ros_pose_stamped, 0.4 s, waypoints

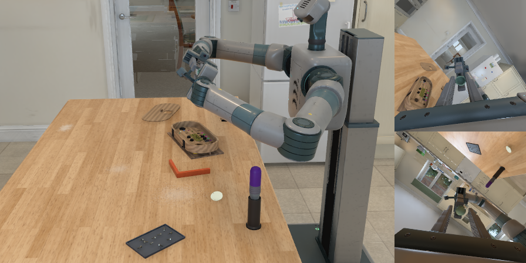R 500 124 1150, 0 100 0, -87 0 -50, 49. L 503 144 1153, 0 -100 1, -50 1 87, 32. Base. Camera 562 1777 1562, -3 -93 -36, -100 3 -1
right_pose: {position: {x: 0.4997, y: 0.1240, z: 1.1501}, orientation: {x: -0.613, y: 0.355, z: 0.352, w: 0.612}}
right_gripper: {position: 0.0492}
left_pose: {position: {x: 0.5034, y: 0.1435, z: 1.1528}, orientation: {x: 0.680, y: -0.182, z: 0.184, w: 0.687}}
left_gripper: {position: 0.0321}
base: {forward: 0.0000, left: 0.0000, turn_left: 0.000}

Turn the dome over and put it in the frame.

right_pose: {position: {x: 0.4995, y: 0.1158, z: 1.1501}, orientation: {x: -0.613, y: 0.355, z: 0.353, w: 0.611}}
left_pose: {position: {x: 0.5041, y: 0.1474, z: 1.1519}, orientation: {x: 0.682, y: -0.184, z: 0.184, w: 0.684}}
left_gripper: {position: 0.0295}
base: {forward: 0.0002, left: 0.0000, turn_left: 0.000}
